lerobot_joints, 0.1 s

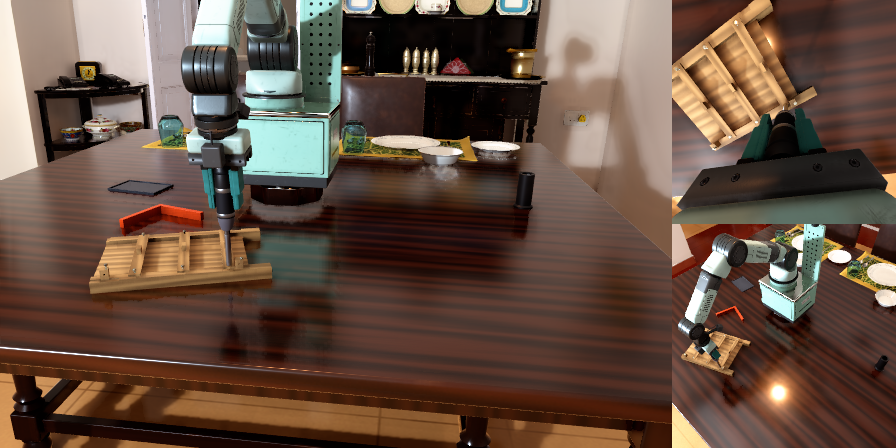R joints -4 54 0 80 1 56 2, 538 9 148, -17 0 -99, -1 100 0, 32. Camera 1436 313 429, -94 -12 -33, -13 99 1
{"j1.pos": -3.8, "j2.pos": 54.0, "j3.pos": -0.1, "j4.pos": 79.7, "j5.pos": 1.1, "j6.pos": 56.3, "j7.pos": 2.4, "grip.pos": 34}

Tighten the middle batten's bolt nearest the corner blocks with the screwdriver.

{"j1.pos": -3.5, "j2.pos": 54.6, "j3.pos": 0.3, "j4.pos": 79.5, "j5.pos": 1.5, "j6.pos": 56.7, "j7.pos": 2.0, "grip.pos": 0}
